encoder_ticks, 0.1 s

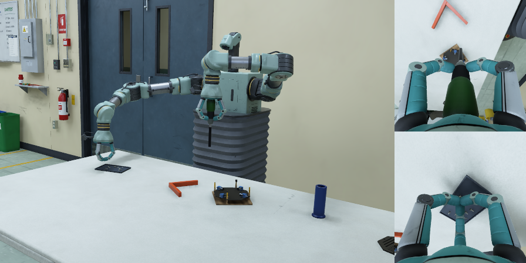R joints 83 45 -101 66 -108 76 -21, 610 -366 46, 12 8 -99, -93 -34 -14, 0, tips 0 -8 132, 7 4 132, -7 4 133. L joints 114 36 -103 96 -106 108 -121, 512 186 299, 2 -1 -100, -81 -59 -1, 24, tips 0 20 131, 15 -11 132, -19 -8 132. Torso joints 340. Base. Camera 1810 1041 538, -80 -57 -18, -58 81 3
2987,2560,901,2803,816,2915,1811,0,0,-8,132,7,4,132,-7,4,133,3351,2456,875,3135,847,3277,672,24,0,20,131,15,-11,132,-19,-8,132,340,0,0,2048

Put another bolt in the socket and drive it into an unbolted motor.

2980,2571,949,2873,855,2924,1966,0,0,-5,130,3,2,129,-2,1,130,3352,2456,875,3134,847,3278,672,9,0,4,120,-5,2,114,4,2,114,340,0,0,2048
